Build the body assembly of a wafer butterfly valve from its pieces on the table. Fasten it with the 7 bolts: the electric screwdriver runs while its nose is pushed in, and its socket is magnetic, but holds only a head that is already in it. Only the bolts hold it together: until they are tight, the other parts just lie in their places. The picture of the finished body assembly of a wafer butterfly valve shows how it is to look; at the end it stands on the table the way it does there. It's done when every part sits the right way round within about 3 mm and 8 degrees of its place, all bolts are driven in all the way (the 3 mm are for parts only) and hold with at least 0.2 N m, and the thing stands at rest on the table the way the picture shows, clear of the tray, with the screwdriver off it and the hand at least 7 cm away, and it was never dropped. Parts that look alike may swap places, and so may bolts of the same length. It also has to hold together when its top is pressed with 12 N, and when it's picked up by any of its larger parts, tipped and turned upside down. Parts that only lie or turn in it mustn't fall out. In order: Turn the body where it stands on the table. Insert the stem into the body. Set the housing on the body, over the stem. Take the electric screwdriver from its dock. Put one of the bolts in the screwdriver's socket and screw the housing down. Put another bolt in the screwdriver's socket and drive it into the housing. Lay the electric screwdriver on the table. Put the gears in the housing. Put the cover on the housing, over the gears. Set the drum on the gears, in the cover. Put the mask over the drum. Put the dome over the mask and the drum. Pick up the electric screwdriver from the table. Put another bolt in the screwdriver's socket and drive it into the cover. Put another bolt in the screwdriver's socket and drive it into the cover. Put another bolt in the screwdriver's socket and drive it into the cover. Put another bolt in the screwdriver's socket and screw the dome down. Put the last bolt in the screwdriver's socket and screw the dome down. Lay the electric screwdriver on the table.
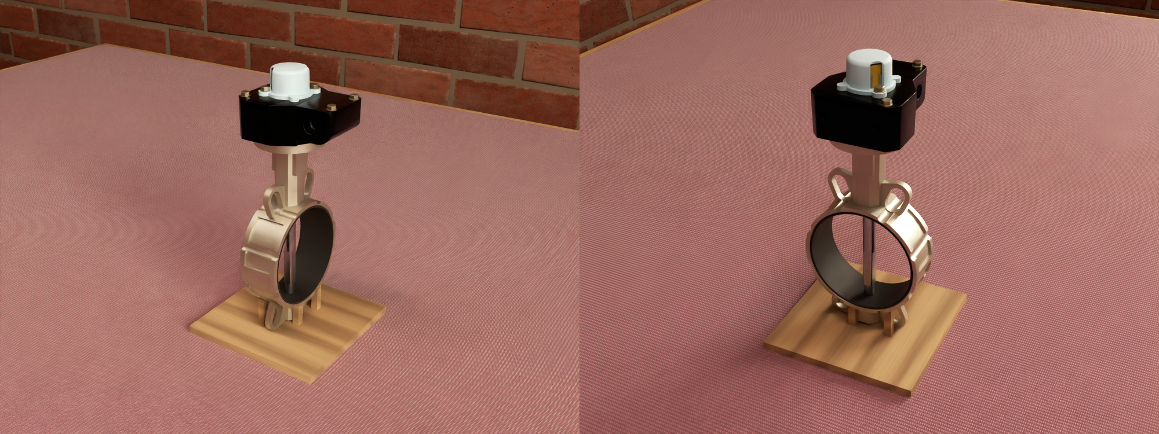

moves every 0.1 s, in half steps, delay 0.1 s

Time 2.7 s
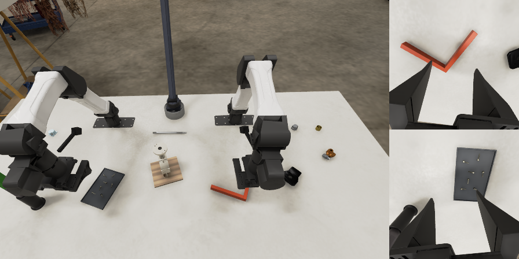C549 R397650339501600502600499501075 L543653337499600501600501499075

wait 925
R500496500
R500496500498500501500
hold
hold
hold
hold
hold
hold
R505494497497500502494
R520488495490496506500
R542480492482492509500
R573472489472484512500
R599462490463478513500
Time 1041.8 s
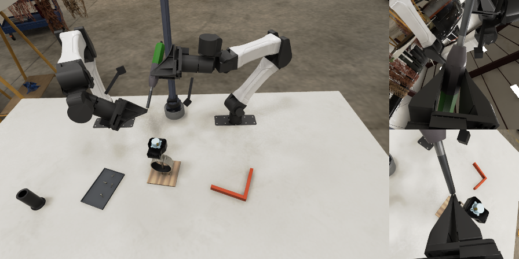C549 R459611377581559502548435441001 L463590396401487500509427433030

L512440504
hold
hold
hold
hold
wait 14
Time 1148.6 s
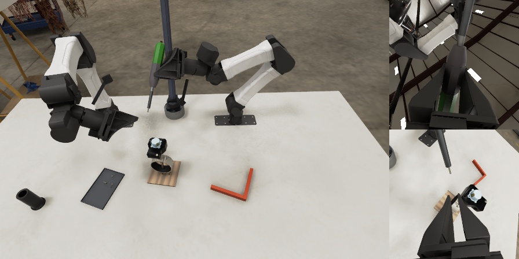C549 R451614369582557506549436441014 L464589395417458463555448435030

hold
hold
hold
hold
hold
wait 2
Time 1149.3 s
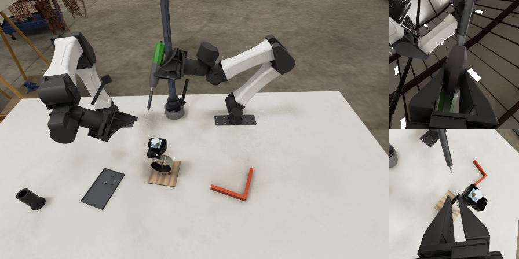C549 R450614370582557507550436441014 L464589395417458463555448435030

hold
hold
hold
hold
hold
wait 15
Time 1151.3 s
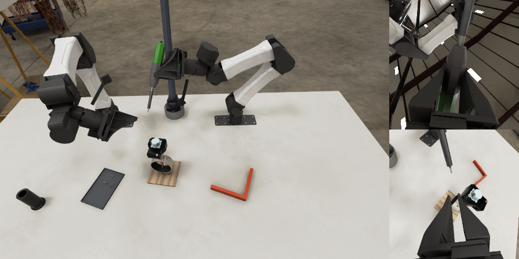C549 R450614369582557507550436441014 L464589395417458463555448435030

hold
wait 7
R502490492497498495495 L516456504
R511490487489494493500 L519444505497502523500
R520492479479488492497 L522432506497502525500
R524490467469484488500 L522430506
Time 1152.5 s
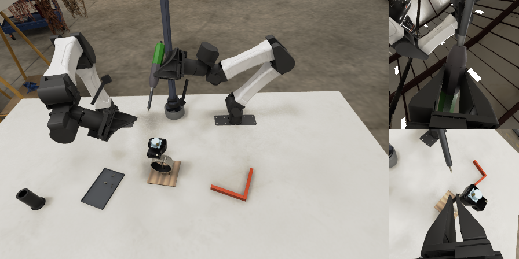C549 R450614369582557507550436441008 L464589395417458463555448435030

R529488455461480486500 L520428502
R534486447455476483500 L506422490499504522500
R536486443450472483500 L490414471503506517500
R538488442448470482500 L473402444513508513500
R540492441447470481500 L462392418521510511500
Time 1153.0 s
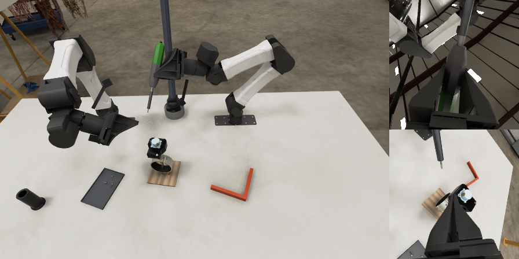C549 R454614363583555505551426456001 L464589393416459463555447435030

R539494444447470481500 L460394405531512509500
R540498446447470481500 L460404403539516507500
R540498446445468482500 L469422409545518506500
R541500448445468482500 L480436419549518504500
R539504451447470481500 L495446429551518504500
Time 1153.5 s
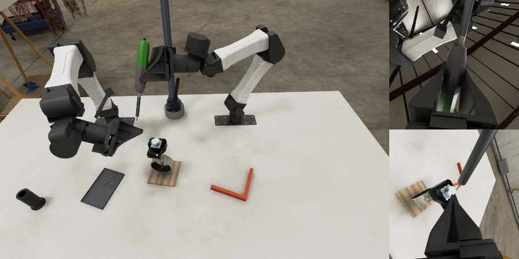C549 R459615354586550503550415484001 L457579373416469455555458428030

R536512455450472483500 L508452439551518504500
R531528465459474485500 L520452451553516508500
R527540472467478487500 L530452461551516511500
R522542478 L534454475548514513500
R519540484 L535460484541512515500
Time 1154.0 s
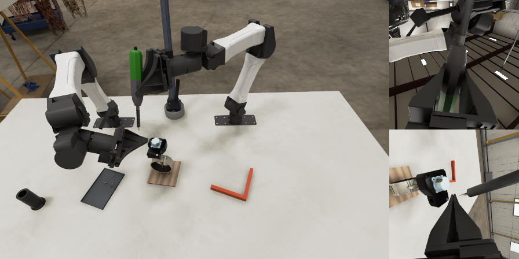C549 R463618348589546504545411510001 L459579358414490450551481416030

R515538494 L532478499533510516500
R512536500 L527488510522508517500
R511532503 L517478513505508520500
R509522504 L509462515491508524500
R505508501499496498500 L508460514
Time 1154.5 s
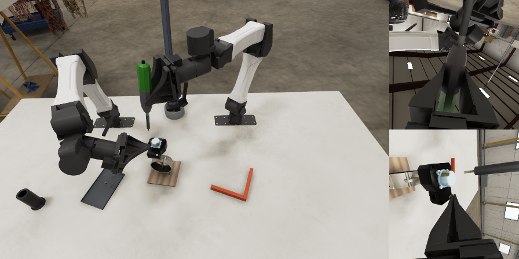C549 R464622346590544503543412517001 L464584354413501450550501413030

R501494502499498498500 L507444512480504526500
R501492502499500498500 L508428509479502527500
L508418509
L506414506477500523500
L503416505
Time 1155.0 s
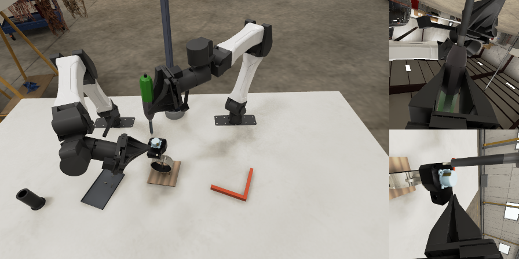C549 R464623346590544503543412517001 L464592355412505452548506412030

L502418503477500521500
hold
hold
hold
hold
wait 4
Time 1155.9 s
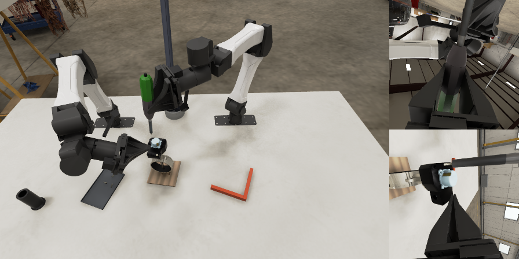C549 R464623346590544503543412517001 L464592355412505452548506412030

hold
hold
hold
hold
hold
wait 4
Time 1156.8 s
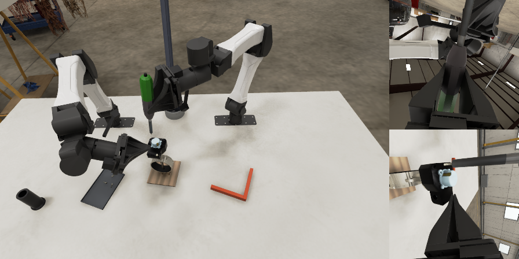C549 R464623346590544503543412517001 L464592355412505452548506412030

hold
hold
hold
hold
hold
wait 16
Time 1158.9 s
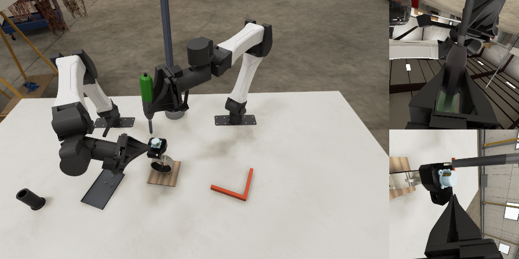C549 R464623346590544503543412517001 L464592355412505452548506412030

R505496504498498497500
R510500508497496495500 L504420502479500520500
R512504512499494494500
R512510512
R510512513
R509512511
R508512509 L504422502
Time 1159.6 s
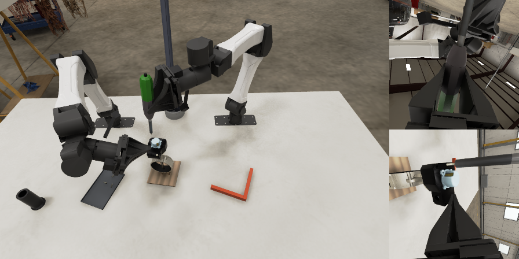C549 R465624346590544503543411518001 L464592355412505452548506412030

R507512508498496497500 L503430498477498521500
R505514509499496498500 L504438495478496522500
R504516507500498500500 L501444495
R503524505500498504500 L502450496479498520500
R499532503502500508500 L502448496
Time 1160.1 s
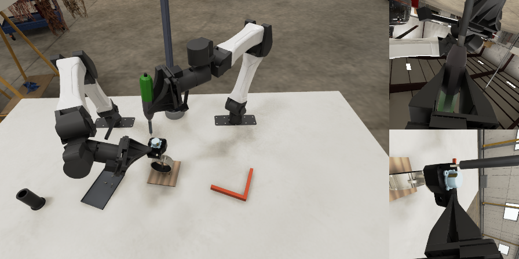C549 R465625346590544504542411518001 L464592355412504452548505412030

R497540502503502512500 L502436499
R496548500502502515500 L501424502
R493556500504504519500 L502418503477500521500
hold
R492556498
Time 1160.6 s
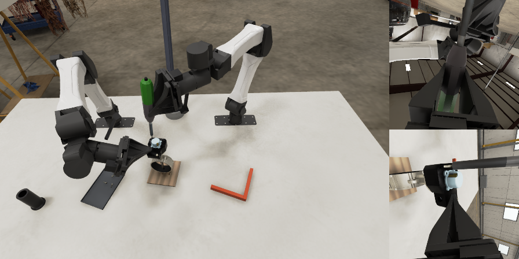C549 R465626346590544504542411518001 L464594355412505452548506412030

R490554494502506520500
R486552492503508521500
hold
hold
R488550491
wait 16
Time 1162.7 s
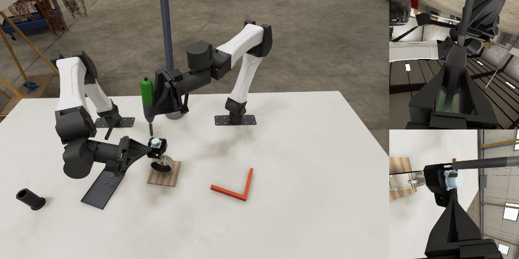C549 R465626346590544503543411518001 L464594355412505452548506412030

hold
hold
hold
hold
hold
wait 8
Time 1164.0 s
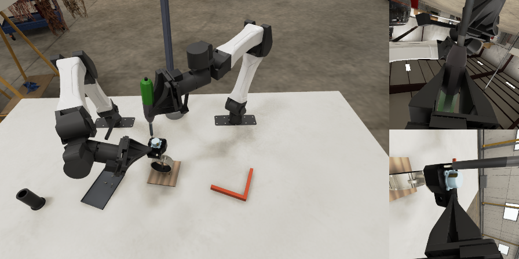C549 R465626346590544503543411518001 L464594355412505452548506412030

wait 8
L501420502
L498426504
L496430505
L497434502
L497436502
L497438502
L497444502
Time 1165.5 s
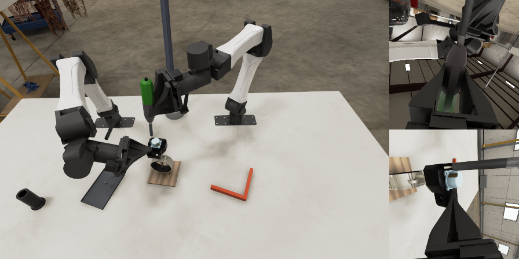C549 R465626346590544503543412518001 L463595355412505452548505413030

L497448502482500517500
L497456502485500514500
L497466502488500512500
L497474502491500508500
L497476502
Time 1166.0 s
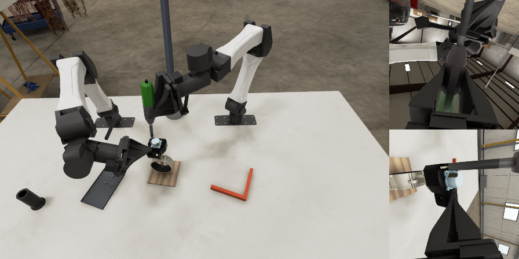C549 R465626346590544503543412518001 L463596355412505452548506413030

hold
hold
hold
hold
hold
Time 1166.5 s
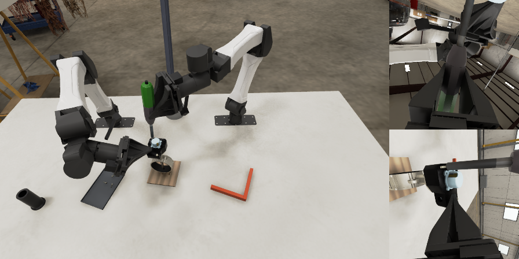C549 R465626346590544503543412518001 L463597355412506452548506413030

hold
hold
hold
hold
hold
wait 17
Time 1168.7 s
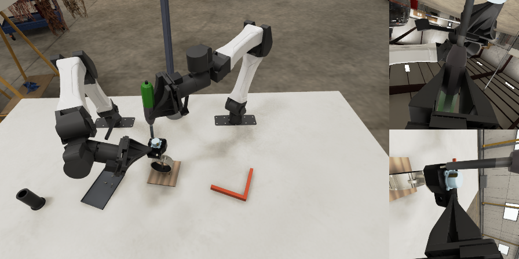C549 R465626346590544503543412518001 L463597355412506452548506413030

hold
hold
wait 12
L497470502488500507500
L497472502489500504500
L493478504490500499500
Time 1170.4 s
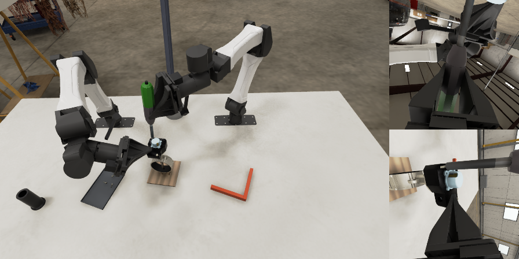C549 R465626346590544503543412518001 L463597355412506452548506413030

L489482502492500495500
L485486502492500491500
L484488500494500490500
L485488502495500487500
L485492502495500487500
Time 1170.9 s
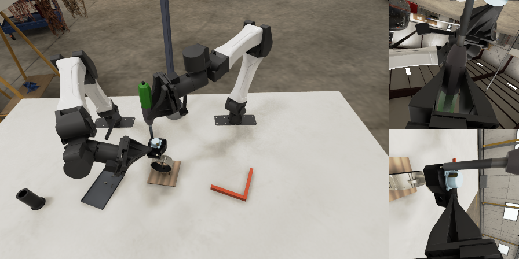C549 R465626346590544503543412518001 L462598355413509452548503412030

L483494503496500486500
L485498502496500486500
L485498502497498488500
L487500501497498488500
L492516502502500487500
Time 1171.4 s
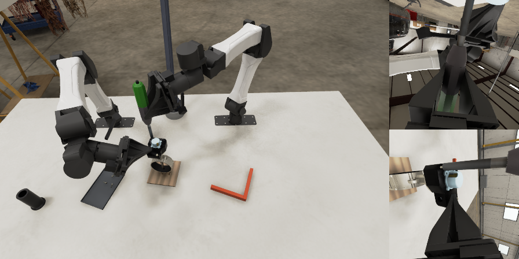C549 R465626346590544503543412518001 L460598356413514452548499412030

L497538502509500483500
L505574509518500475500
L514618515526500466500
L516640516530500461500
L517650518532500460500
L521666520536500455500
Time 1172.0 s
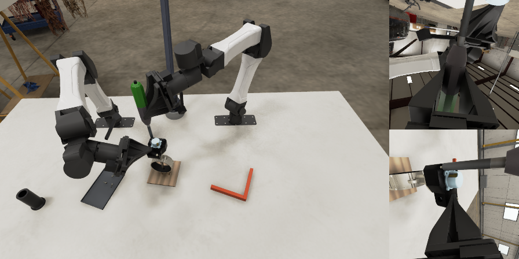C549 R465626346590544503543412518001 L459599356414516452548497412030

L529684525542498449500
L536702530545498443500
L542722535551498437500
L545728536553498436500
L545728536554498435500
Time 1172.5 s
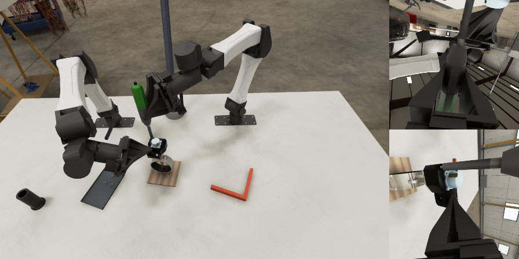C549 R465626346590544503543412518001 L459600356414517452548497412030

hold
L545724536553498436500
hold
hold
hold
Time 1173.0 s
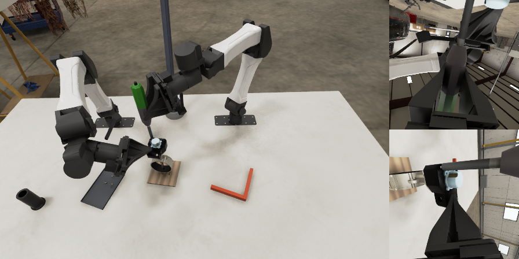C549 R465626346590544503543412518001 L459601356414518452548497412030

L545722536
hold
hold
L547712540550498440500
L551696542547498442500
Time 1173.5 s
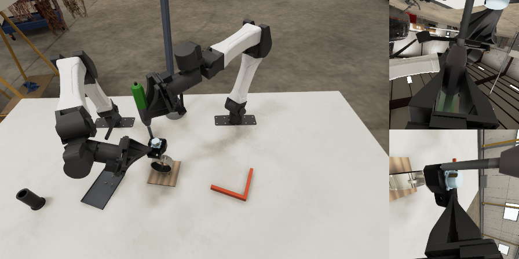C549 R465626346590544503543412518001 L459601356414518452548497412030

L551694542545498443500
L548694541
hold
L547696540
hold
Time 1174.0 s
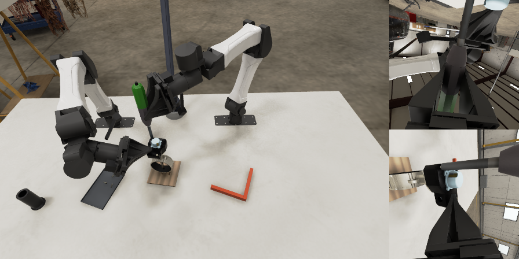C549 R465626346590544503543412518001 L459601356414517452548497413030

hold
hold
hold
L547696540
hold
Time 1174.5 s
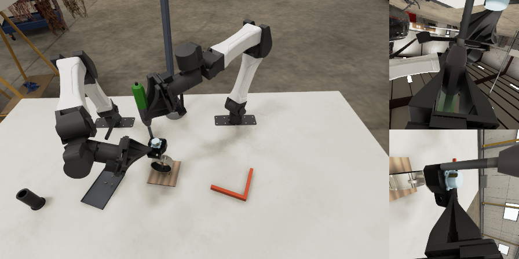C549 R465626346590544503543412518001 L459601356414517452548497413030

hold
hold
L547696540
hold
hold
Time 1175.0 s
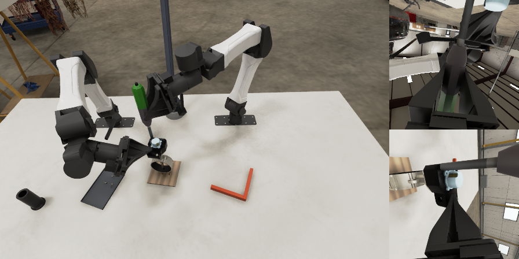C549 R465626346590544503543412518001 L459601356414517452548497413030

hold
hold
hold
hold
hold
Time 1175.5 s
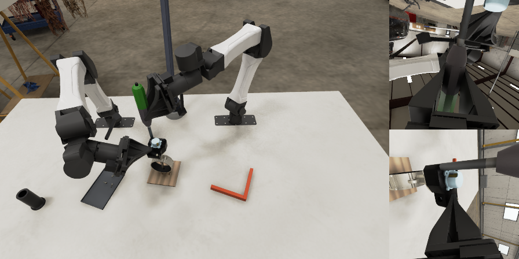C549 R465626346590544503543412518001 L459602356414517452548497413030

hold
hold
hold
hold
L548694541
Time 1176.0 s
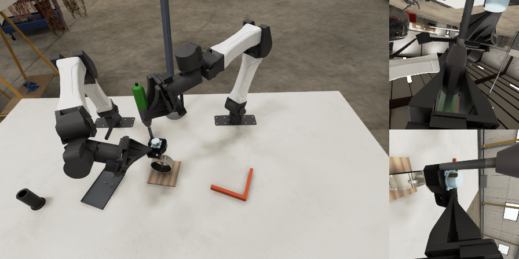C549 R465626346590544503543412518001 L459602356414517452549497413030

hold
hold
hold
hold
L547696540550500442500
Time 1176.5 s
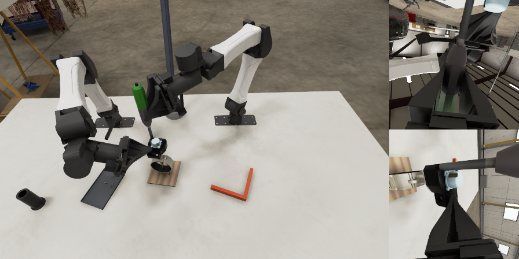C549 R465626346590544503543412518001 L459602356414517451549497413030

L547698540551500441500
L547704540
L547708540
L545710541
hold
L545710541553500440500
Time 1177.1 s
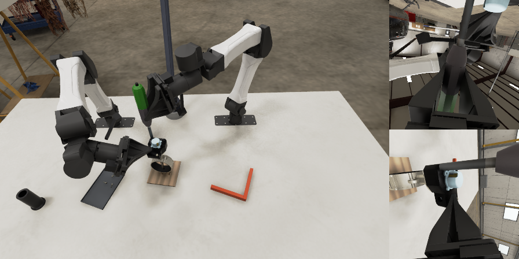C549 R465626346590544503543412518001 L460602356414516451549497413030

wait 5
L542696535550500442500
L535666528543500451500
L526634520537502457500
L519602512530502464500
L511574507523504472500
L507550503515504479500
L504524500509504488500
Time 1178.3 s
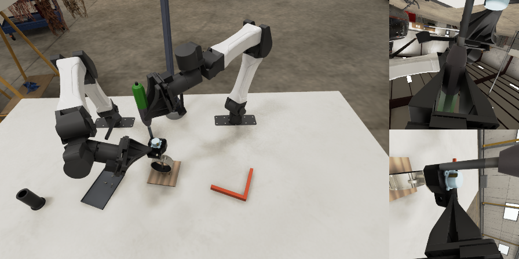C549 R465626346590544503543412518001 L460600356414516451549497413030

L501498497501502497500
L497474495495502503500
L497448495487502510500
L495424496482502517500
L494398494477502523500
L495368496467504531500
L497330499459504541500
L501294502451504550500
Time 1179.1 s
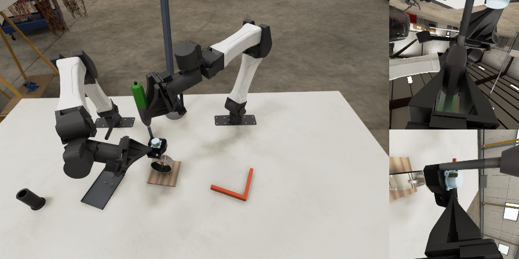C549 R465626346590544503543412518001 L459599355414515451549497413030

L504266507444504559500
L508250509439504562500
L506248510
L505258509443504560500
L503278505449504551500
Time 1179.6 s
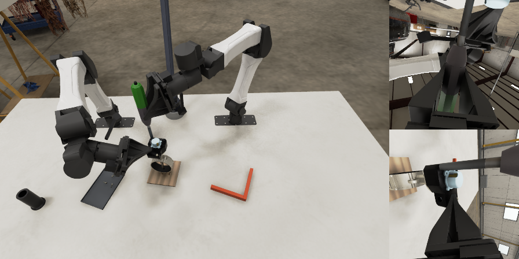C549 R465626346590544503543412518001 L459598355414514451549496413030

L500298504457504544500
L501318502463502536500
L500348500474502527500
L503408501489502509500
L503442501498502501500
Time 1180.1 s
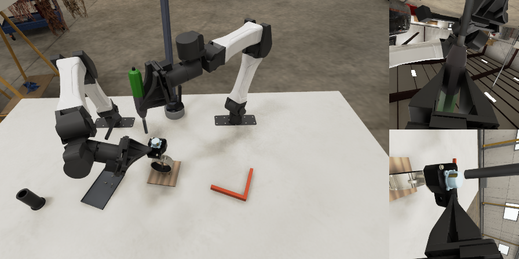C549 R465626346590544503543412518001 L459587355413505451548494413030

L503444501499502498500
L499430498
L499410498
L501398497
L501400497482500517500
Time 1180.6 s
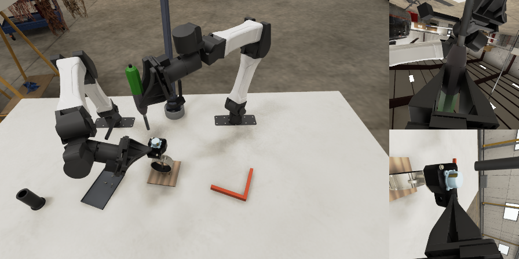C549 R465626346590544503543412518001 L459587355413515452548496412030

hold
L499426498
hold
hold
hold
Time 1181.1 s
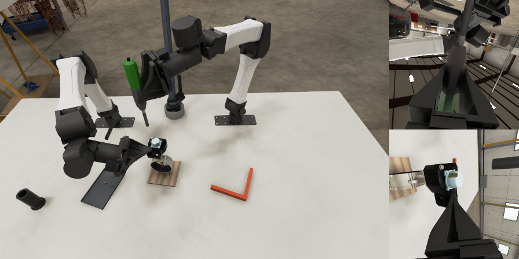C549 R465626346590544503543412518001 L459583355413514452548496412030

hold
hold
hold
hold
hold
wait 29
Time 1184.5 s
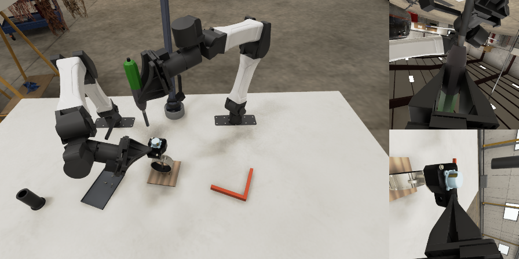C549 R465626346590544503543412518001 L459583355413515452548496412030

hold
hold
hold
hold
hold
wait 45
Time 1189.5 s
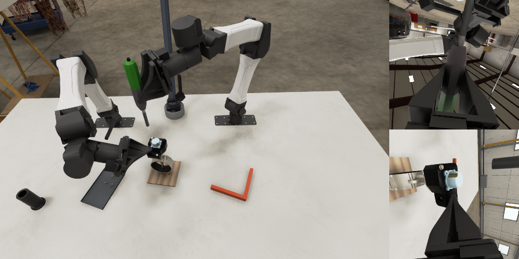C549 R465626346590544503543412518001 L459583355413514452548496412030

hold
hold
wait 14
L499430498
R481524492504504511500 L499436510480506514500
R473488493504500500500 L499444526476514510500
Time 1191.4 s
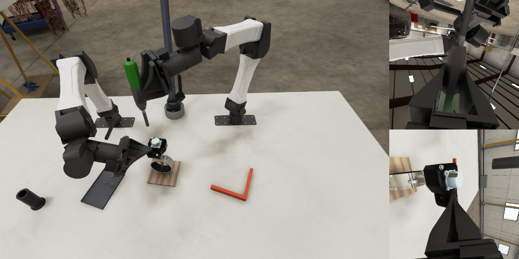C549 R465626346590544503543412518001 L459583355413514452548496412030

R464476491509502499500 L498450536472518507500
R460478487513508506500 L498454539470522504500
R459484482516514511500 L499456540470524504500
R466496486519518517500 L498456539469524502500
R466494490521522520500 L496456544464528503500
